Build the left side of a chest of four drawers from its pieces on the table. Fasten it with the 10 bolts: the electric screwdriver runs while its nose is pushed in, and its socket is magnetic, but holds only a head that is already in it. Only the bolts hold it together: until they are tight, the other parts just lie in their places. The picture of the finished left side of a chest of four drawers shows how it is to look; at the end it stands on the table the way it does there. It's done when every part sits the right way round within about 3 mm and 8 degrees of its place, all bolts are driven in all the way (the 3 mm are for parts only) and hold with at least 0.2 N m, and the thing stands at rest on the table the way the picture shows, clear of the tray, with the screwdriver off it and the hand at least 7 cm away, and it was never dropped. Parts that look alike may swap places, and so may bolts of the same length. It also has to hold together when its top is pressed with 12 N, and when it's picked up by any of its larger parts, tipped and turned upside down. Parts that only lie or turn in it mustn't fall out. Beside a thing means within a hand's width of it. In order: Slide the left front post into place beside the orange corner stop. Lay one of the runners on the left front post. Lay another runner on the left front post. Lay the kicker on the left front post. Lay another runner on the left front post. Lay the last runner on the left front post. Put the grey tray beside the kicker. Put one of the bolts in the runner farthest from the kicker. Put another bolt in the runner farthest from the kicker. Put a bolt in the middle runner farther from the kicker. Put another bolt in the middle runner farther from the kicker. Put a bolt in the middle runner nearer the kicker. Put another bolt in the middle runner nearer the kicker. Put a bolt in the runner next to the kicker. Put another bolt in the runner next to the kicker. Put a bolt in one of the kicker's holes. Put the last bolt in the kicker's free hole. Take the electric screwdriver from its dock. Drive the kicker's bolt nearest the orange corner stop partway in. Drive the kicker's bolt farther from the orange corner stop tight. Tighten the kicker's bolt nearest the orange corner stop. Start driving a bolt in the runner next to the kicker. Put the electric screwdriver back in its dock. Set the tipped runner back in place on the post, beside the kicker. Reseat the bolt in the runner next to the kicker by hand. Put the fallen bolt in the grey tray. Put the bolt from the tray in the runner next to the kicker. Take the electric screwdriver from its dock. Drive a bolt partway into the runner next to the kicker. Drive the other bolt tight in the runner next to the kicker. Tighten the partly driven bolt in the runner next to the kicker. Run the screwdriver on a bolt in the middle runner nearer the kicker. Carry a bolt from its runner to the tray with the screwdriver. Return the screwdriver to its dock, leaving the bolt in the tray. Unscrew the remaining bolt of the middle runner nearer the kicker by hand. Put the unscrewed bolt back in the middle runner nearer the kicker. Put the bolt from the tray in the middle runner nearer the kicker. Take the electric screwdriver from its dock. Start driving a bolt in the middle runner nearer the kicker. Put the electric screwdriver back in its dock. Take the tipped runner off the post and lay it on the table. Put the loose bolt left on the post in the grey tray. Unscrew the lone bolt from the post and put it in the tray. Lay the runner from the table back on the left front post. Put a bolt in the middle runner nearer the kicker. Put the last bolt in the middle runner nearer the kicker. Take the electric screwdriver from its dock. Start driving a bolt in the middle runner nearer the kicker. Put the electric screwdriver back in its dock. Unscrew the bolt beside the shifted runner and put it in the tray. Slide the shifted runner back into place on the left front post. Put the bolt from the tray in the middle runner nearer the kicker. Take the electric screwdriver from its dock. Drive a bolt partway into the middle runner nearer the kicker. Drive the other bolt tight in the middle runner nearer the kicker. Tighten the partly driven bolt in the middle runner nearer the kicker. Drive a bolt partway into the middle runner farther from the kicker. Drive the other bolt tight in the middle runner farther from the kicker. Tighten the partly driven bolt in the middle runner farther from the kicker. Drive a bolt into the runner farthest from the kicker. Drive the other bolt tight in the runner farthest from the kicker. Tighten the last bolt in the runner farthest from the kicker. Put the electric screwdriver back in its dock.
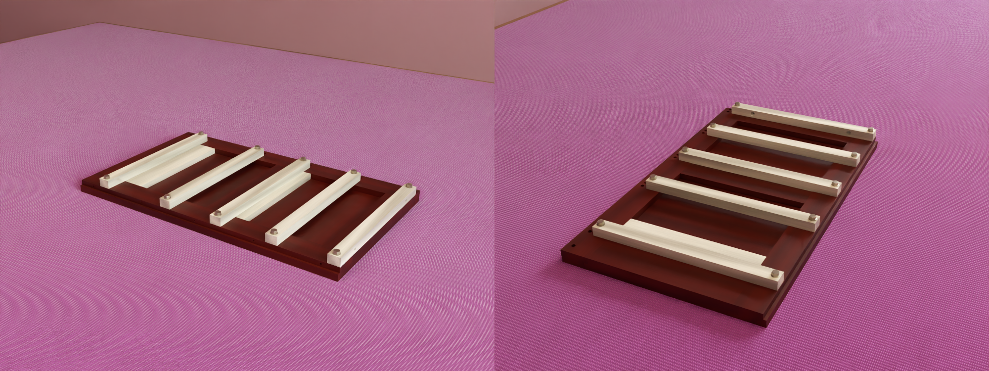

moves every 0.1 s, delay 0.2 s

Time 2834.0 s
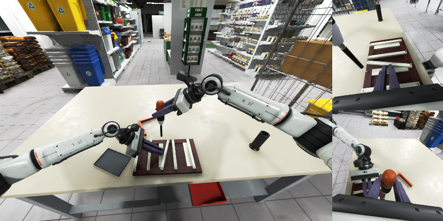C537 R488581351425563521527500596036e598555295 L495624331574567504506499400008e393571274 E496538

hold
hold
hold
hold
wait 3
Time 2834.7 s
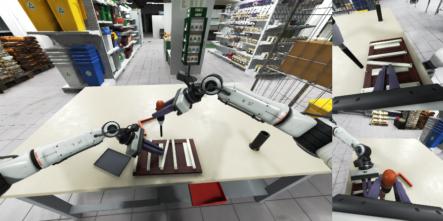C537 R488581351425563521527500596036e598555295 L495624331574567504506499400008e393571274 E496538

hold
hold
hold
hold
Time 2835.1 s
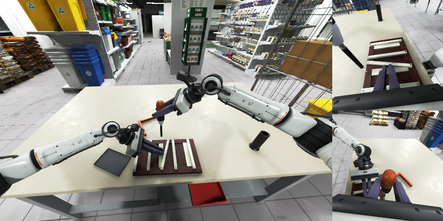C537 R488581351425563521527500596036e598555295 L495624331574567504506499400008e393571274 E496538

hold
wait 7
E491500
E472500
E454500
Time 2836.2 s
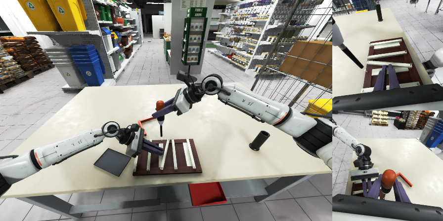C537 R488581351425563521527500596036e598555295 L495624331574567504506499400008e393571274 E496538

E451500
hold
hold
hold
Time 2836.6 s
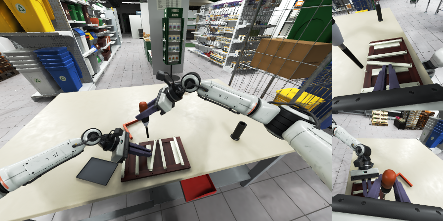C539 R471584346423563509512500599036e589558308 L481628328573567515521499402008e390574255 E486538

hold
hold
hold
hold
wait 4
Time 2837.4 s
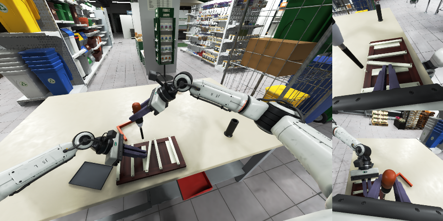C538 R463579344422563506508500600036e582553311 L474623326572567518525499403008e386569251 E484538

hold
hold
hold
R507498501 L500499499
R517496503 L499489498
